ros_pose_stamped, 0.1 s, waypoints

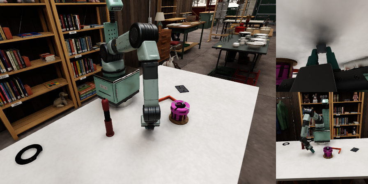R 356 -120 31, -33 42 -85, -78 -62 -1, 25. Camera 724 -660 628, -55 67 -50, 78 63 -3
pose: {position: {x: 0.3562, y: -0.1203, z: 0.0310}, orientation: {x: -0.865, y: 0.417, z: 0.249, w: 0.123}}
gripper: {position: 0.0254}

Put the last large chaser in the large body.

pose: {position: {x: 0.3631, y: -0.1102, z: 0.0747}, orientation: {x: -0.864, y: 0.416, z: 0.256, w: 0.126}}
gripper: {position: 0.0004}
